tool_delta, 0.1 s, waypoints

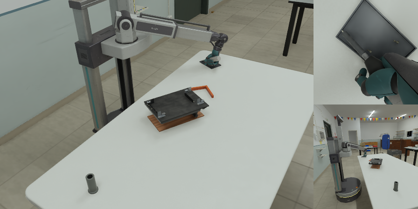R 317 1070 2045, -78 40 -49, 34 92 20, 0, tips 36 65 101, 19 31 74, 6 29 74, -8 26 68, -21 27 68. Base. Camera 1103, -3 57 82, 100 4 0

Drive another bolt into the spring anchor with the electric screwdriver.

R503496499508502503500t497506497i500498492m500501496r501501491l503501484 B500500500
